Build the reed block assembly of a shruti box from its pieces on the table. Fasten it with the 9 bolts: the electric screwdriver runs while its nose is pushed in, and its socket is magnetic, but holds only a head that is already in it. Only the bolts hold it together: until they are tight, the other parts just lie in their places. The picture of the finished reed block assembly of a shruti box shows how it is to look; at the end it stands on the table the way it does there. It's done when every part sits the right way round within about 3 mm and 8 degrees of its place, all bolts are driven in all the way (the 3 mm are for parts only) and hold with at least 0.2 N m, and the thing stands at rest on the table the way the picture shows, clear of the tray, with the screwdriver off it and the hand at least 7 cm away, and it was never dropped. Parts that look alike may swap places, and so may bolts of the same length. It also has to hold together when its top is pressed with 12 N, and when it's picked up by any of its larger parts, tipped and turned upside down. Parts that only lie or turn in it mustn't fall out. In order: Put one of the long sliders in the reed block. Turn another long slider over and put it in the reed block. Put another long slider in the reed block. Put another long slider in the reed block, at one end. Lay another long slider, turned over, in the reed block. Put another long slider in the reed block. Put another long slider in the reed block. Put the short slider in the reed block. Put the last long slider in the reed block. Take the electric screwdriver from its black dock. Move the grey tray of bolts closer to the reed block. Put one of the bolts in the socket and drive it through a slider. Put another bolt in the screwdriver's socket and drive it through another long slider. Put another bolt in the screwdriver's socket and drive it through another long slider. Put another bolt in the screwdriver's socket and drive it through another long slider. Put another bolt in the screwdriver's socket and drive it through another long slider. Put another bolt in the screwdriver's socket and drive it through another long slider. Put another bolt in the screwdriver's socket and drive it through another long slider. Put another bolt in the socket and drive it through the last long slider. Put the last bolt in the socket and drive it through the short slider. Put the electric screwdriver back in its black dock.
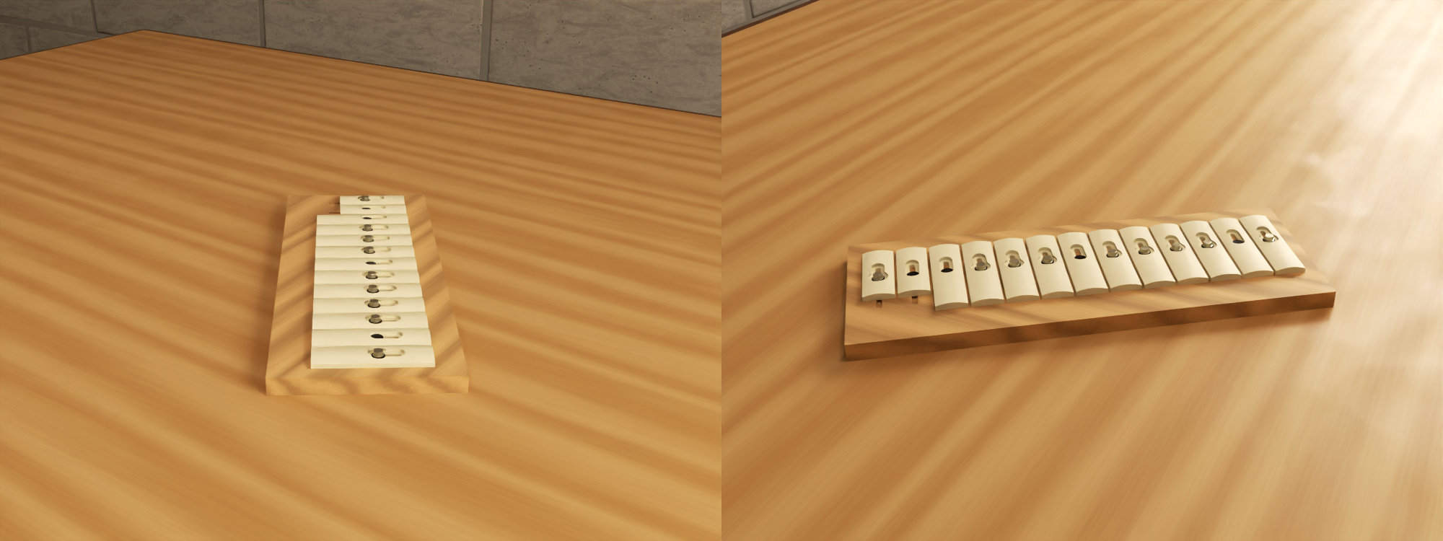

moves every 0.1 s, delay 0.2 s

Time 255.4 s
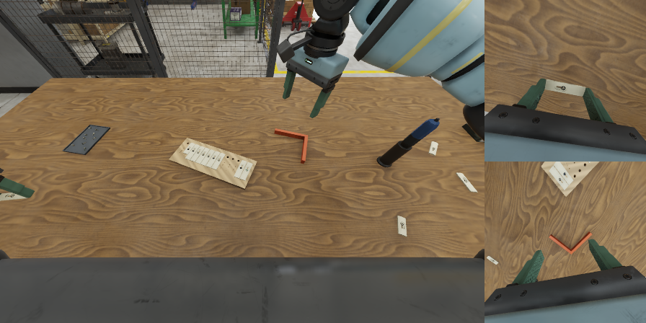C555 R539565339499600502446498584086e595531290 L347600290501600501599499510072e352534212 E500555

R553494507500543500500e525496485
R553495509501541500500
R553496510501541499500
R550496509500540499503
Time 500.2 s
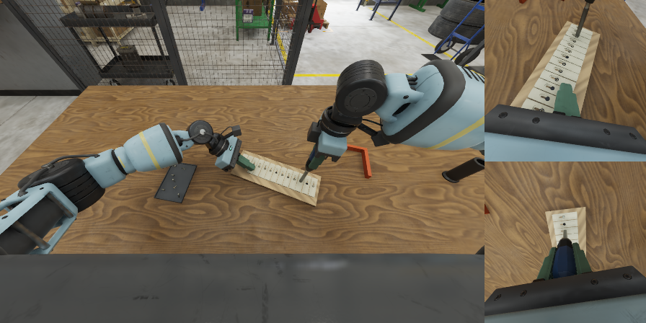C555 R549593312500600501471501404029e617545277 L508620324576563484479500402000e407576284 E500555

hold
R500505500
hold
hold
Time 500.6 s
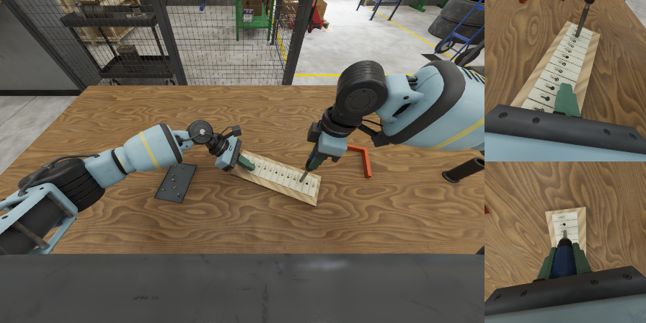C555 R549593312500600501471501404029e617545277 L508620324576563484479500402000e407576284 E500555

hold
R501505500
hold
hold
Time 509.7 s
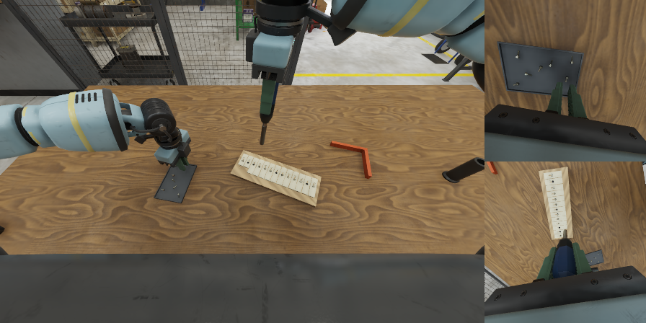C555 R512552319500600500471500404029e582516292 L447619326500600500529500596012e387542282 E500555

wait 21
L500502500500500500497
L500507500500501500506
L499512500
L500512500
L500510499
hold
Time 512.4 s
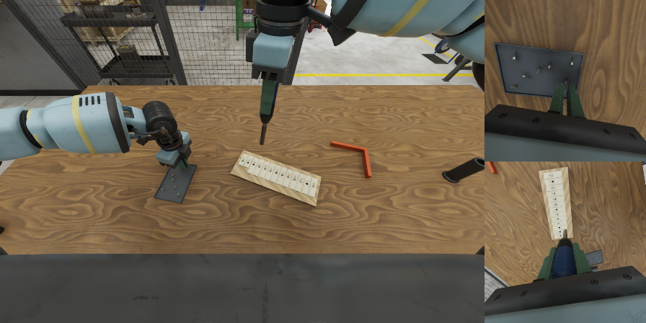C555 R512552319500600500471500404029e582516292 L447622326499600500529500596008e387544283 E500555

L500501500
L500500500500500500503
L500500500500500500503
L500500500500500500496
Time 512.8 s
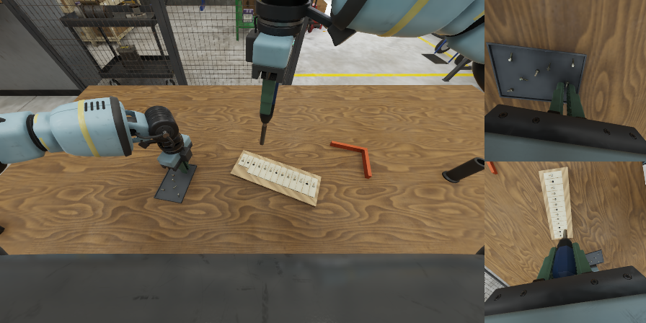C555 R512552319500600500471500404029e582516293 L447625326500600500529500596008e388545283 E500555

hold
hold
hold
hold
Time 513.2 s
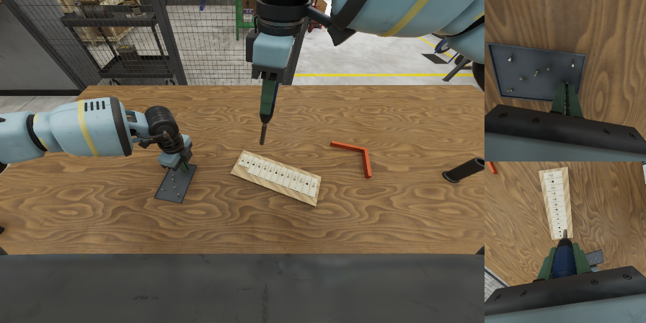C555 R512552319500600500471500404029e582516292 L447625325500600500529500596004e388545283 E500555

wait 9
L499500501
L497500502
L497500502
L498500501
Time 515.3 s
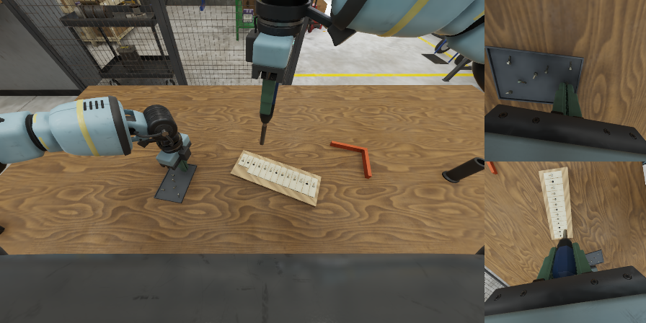C555 R512552319500600500471500404029e582516293 L446625327500600500529500596002e387545282 E500555

L500501500
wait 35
L500499500
L501489501e500491501
L503476504501503501500
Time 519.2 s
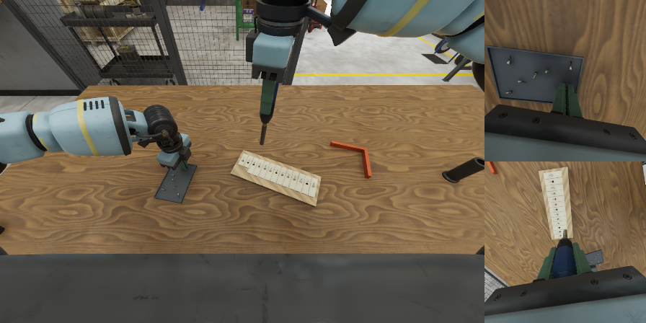C555 R512552319500600500471500404029e582516293 L446625326500600500529500596002e387545283 E500555

L505473512503515506500
L507477521505529511500
L510479528508536513500
L511480531510537512500
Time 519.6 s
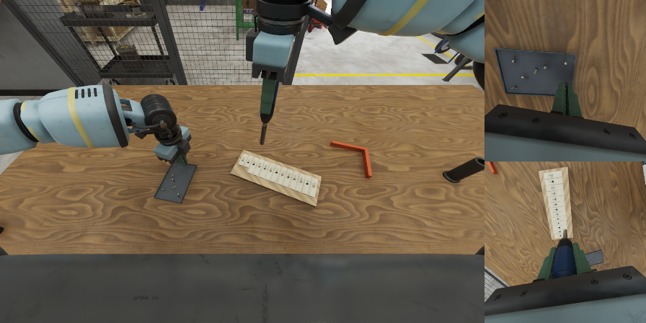C555 R512552319500600500471500404029e582516293 L447617329496600502539499592002e389540284 E500555

L512481532512537511500e516484507
L513482532514537509500
L517483529515537506500
L520485525515537504500
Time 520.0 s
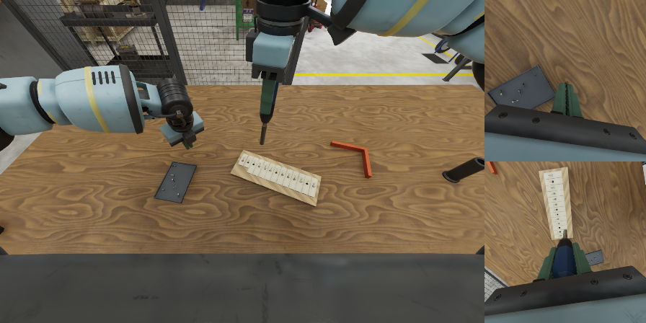C555 R512553320500600501471501404029e582516293 L453608344484595527586500551002e399533290 E500555

L523485522516537502500e493495496
L525488518516536500500
R500499500 L528492513515534498500
L532494509514533496500e491506496
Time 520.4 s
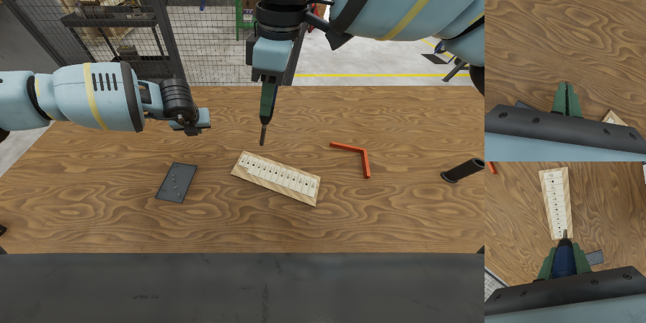C555 R512553320500600500471500404029e582517293 L462601355502585553600500496002e397532288 E500555

L534495505513533494500
L535495502512533493500
L536496497511533491500e499502500
Re501498499 L535499492509532490500
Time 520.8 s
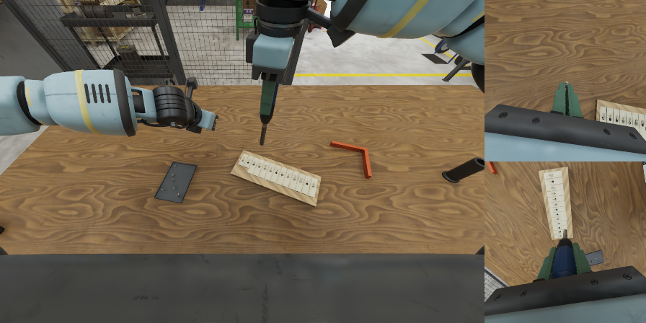C555 R512552319500600500471500404029e582516292 L476597358536572560585500448002e394534287 E500555

L527499491506525491500
L517497495504515493500e525465507
Re500501500 L510499495503511494500e534459507
L508497496503511495500
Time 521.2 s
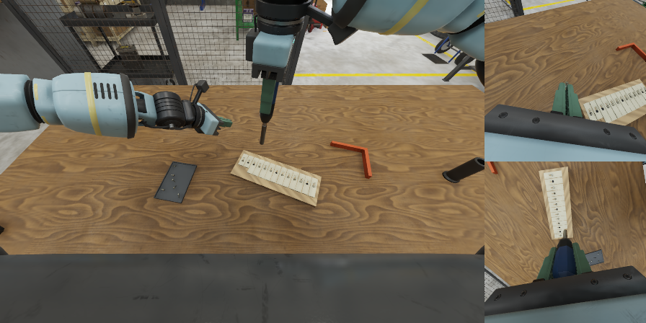C555 R512552320500600500471500404029e582515292 L489597355567558546557499418002e401526289 E500555

L507502493502511497500e520487504
L511495493503514495500e511498503
L516503483503521491500e508514506
L519505475502527489500e504527508
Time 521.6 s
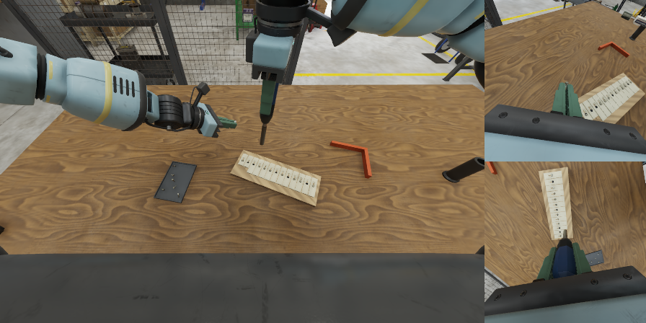C555 R512552320500600501471500404029e582516292 L493596354576552538545500410002e409517291 E500555

L519500473502530487500e504531508
L515503470500530488500
L513501468499529488500
L513498468498529487500
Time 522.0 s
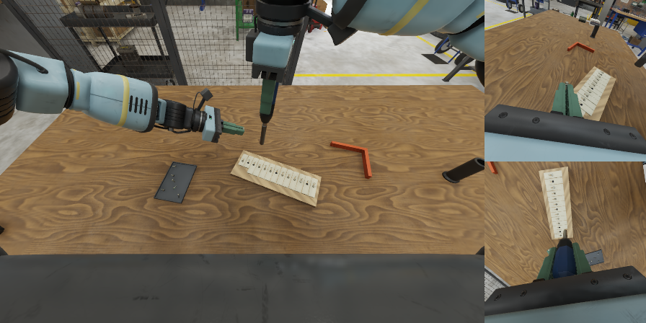C555 R512551319500600501471500404029e582515292 L500595344592538507508500400002e413525294 E500555

L512502467496530487500
R500504500e502499500 L512501469496528488500
R500512501 L513500473496523491500
R500518501 L514499477496517494500
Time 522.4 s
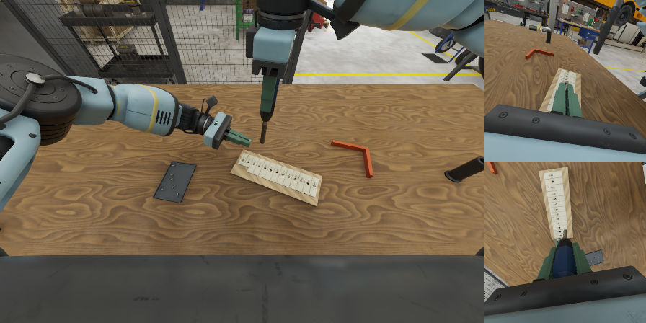C555 R512550319500600501471501404029e582515292 L506595330591520464463499407002e424537297 E500555

R500522501 L514501481
R499515500 L512498489
R499507499 L506499494500500499500
hold
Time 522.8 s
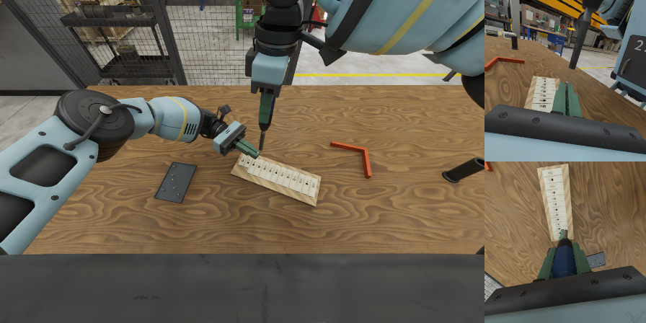C555 R512560320500600500471500404029e583521293 L512597319580509441441499419002e435547298 E500555

hold
hold
R500499500
hold
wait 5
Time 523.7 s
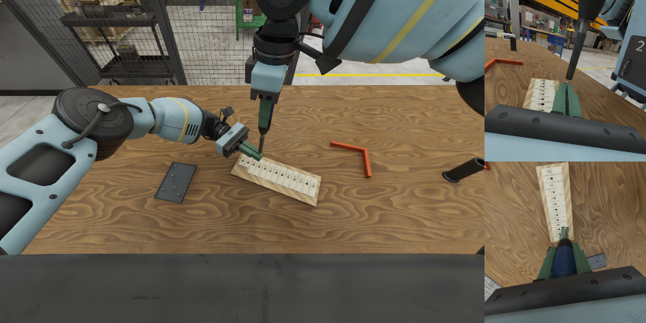C555 R512561320500600500471500404029e583521293 L513596319580508441441500419002e435547298 E500555

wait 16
R501500500
R503504499500499500500
R504507498
R503507498
R501505499
R500505500 L500499500
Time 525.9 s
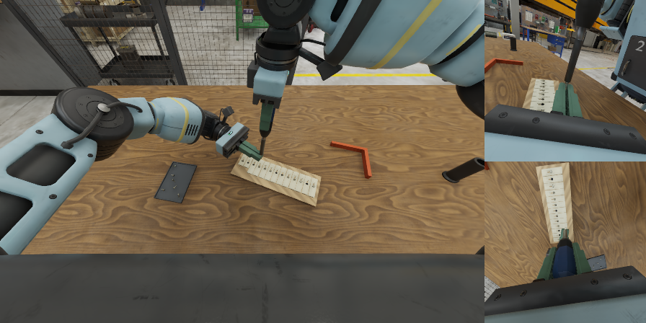C555 R513564319500600500472500404029e584522293 L513596319580508441441500419002e435547298 E500555

R501506500
R501507500
R501506500
R501505500 L500497500500500499509
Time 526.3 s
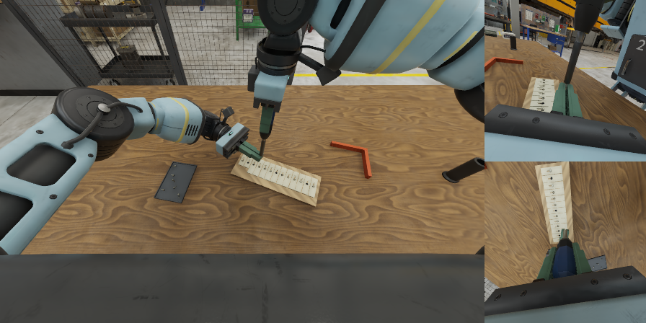C555 R513565319499600501472500404029e585523293 L513597318580509441441500419003e435547298 E500555

hold
L500497500
hold
R500500500
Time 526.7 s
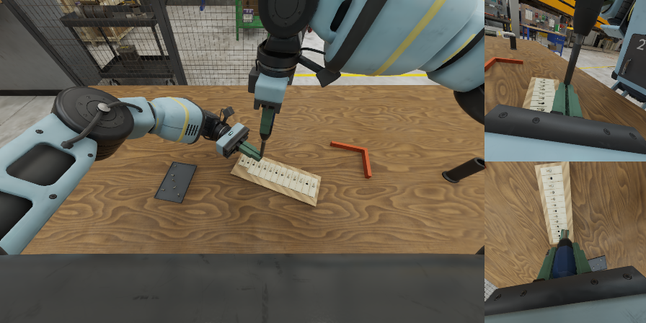C555 R513566319499600500472500404029e585524293 L513597318580509441441500419003e435547298 E500555

R500498500
R500500500500500500500 L500500500500500500500
hold
hold
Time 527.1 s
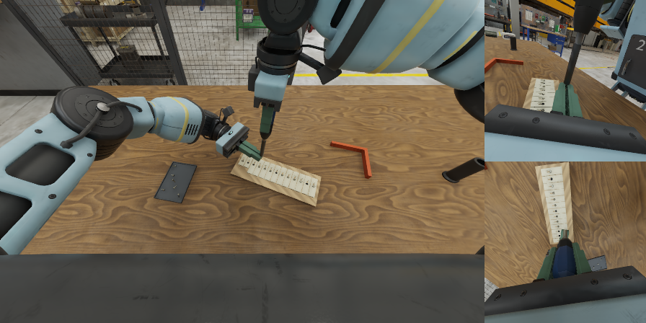C555 R513565319500600500472500404029e585523293 L513597319580509441441500419003e435547298 E500555

hold
hold
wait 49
L500499500500500500514
L500499500500500500509
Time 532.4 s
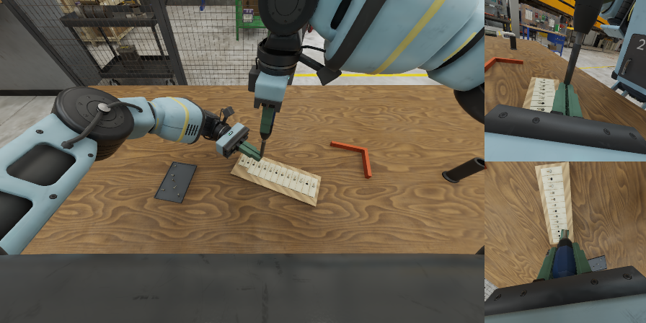C555 R513565319499600500472500404029e585523293 L513597319580509441441500419003e435547298 E500555

hold
hold
R500498500
R500497500
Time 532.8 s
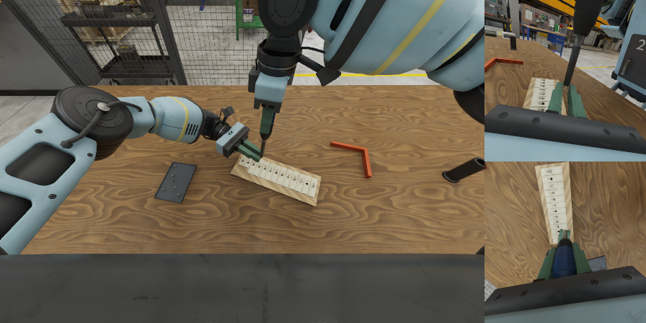C555 R513565319500600500472500404029e585523293 L513597319580509441441500419012e435546298 E500555

R500497500 L497501502
L489503509
L486505514501496502503
R500499500 L493508514504486506500
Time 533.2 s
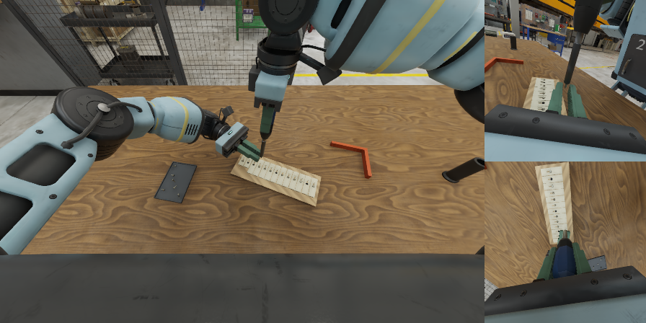C555 R513565319499600500472500404029e585523293 L512597320580509441441500419012e435547298 E500555

R503501499 L500508512506478511497
R514508497 L503508511506475514500
R526516497 L504509511505473515500
R536522496 L504510511504473516500
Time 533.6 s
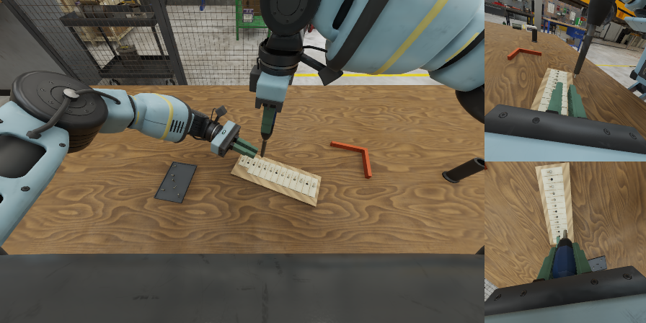C555 R514566319499600500472500404029e586523293 L510600325590522462462499408010e427541298 E500555

R540524495 L503511510502473516500
R540525493e537512483 L503512510500472516500
R537524493500501499500 L502512509499473516497
R530519495 L502511507497474516500
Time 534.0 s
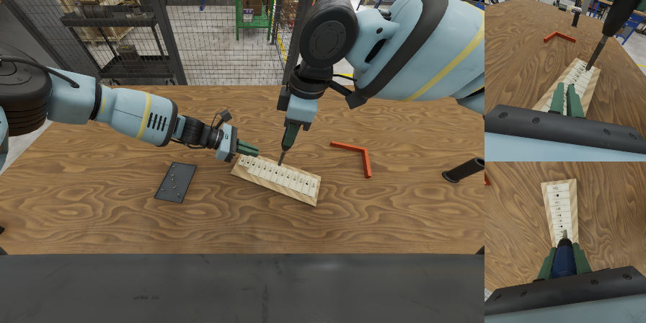C555 R532576316499600500472500404029e604529286 L512604330588547507508499400007e416527295 E500555

R522515498 L502509508496475515507e489524499
R512518498 L499513507494474514500e498528501
R504516499 L498511508494473513497
R500510499 L499513505493476512500
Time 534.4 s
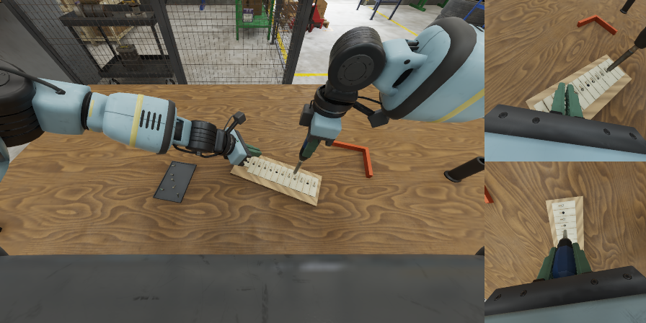C555 R542585315500600501471500404029e612534281 L513610333567567533546499411004e412536295 E500555

R500502500 L500512503494481510500
L500514502496488506500e517504503
Re500503500 L501515502
L501512502
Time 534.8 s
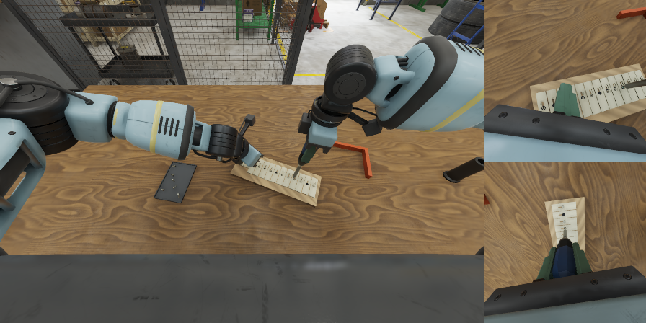C555 R542588315500600500471500404029e612535281 L513615335546578542568500427000e418540296 E500555

L499508501
L500503501
L500505500
hold
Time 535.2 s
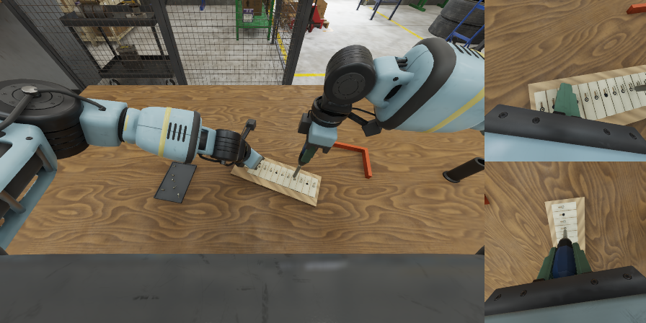C555 R543588315500600500471500404029e612536281 L513619336545579543569500428000e420543297 E500555

hold
hold
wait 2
R500499500
hold
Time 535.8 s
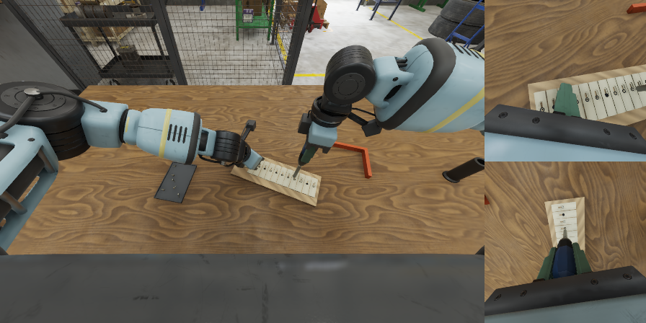C555 R543588315500600500471500404029e612536281 L513620336545578543569500428000e420544297 E500555

hold
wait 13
R502501500
R504503499
R503503499
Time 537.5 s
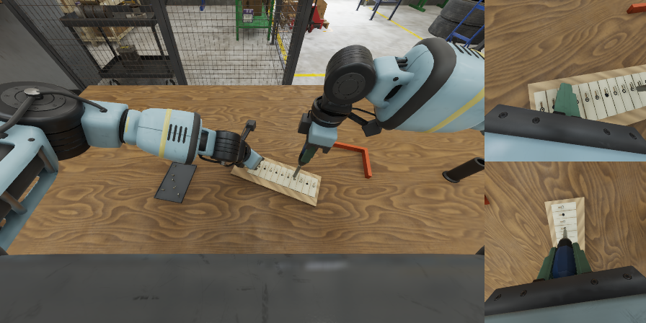C555 R543588315500600500471500404029e612536281 L513620336545578543569500428000e420544297 E500555

R501502499
R501502500
R501502500
R500501500
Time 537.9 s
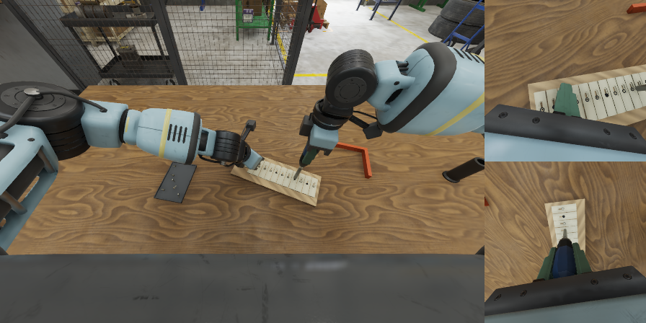C555 R544590314500600500471500404029e613537281 L513620336545578543569500428000e420544297 E500555

R500501500
hold
hold
hold
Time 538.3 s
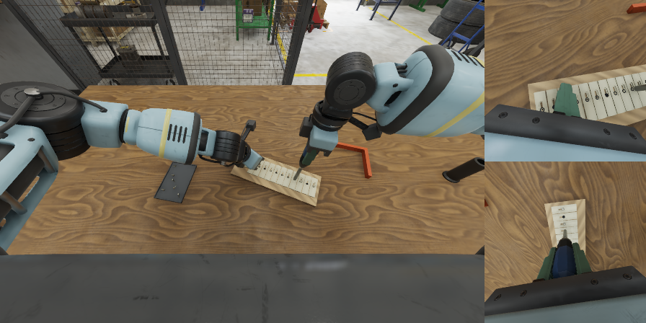C555 R544590314500600500471500404029e613537281 L513620336545578543569500428000e420544297 E500555

hold
hold
hold
hold
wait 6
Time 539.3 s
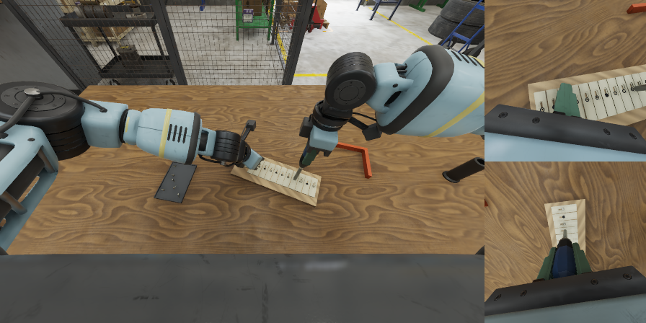C555 R544590314500600500471500404029e613537281 L513620336545578543569500428000e420544297 E500555

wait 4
R500500501
R499501500
R499502500
R500502500
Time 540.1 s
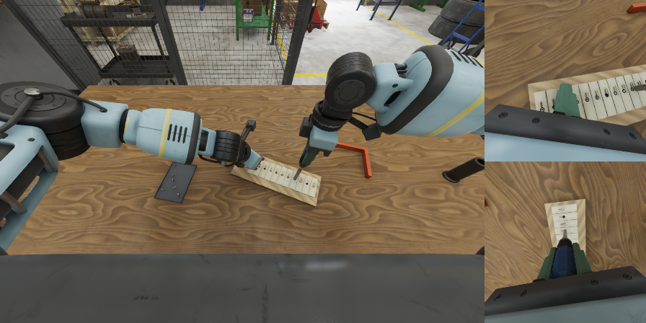C555 R544591314500600500471500404029e613538281 L513620336545578543569500428000e420544297 E500555

hold
R500501500
hold
R500501501
